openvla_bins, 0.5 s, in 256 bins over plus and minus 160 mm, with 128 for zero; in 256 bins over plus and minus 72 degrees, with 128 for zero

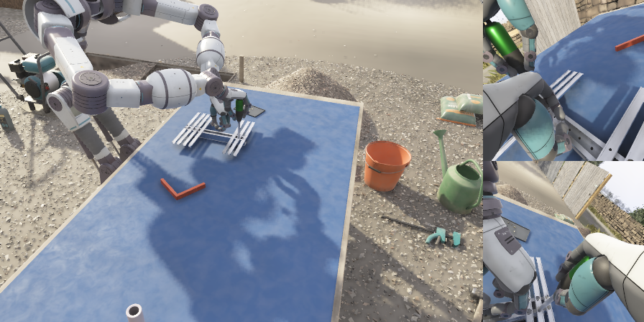R -16 -205 1654, 14 75 65, 78 -49 39, 16, tips 24 40 152, 33 75 154, 8 80 154. L -106 -147 1757, -8 91 42, -68 -35 64, 0, tips 24 -45 133, 27 -72 136, 9 -54 93. Base. Camera 968, 2 -81 -59

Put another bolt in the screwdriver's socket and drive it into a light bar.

128 129 129 128 128 128 4 128 128 128 128 128 128 128 128 128 128 128 128 128 128 128 0 128 128 128 128 128 128 128 128 128 128 128 128
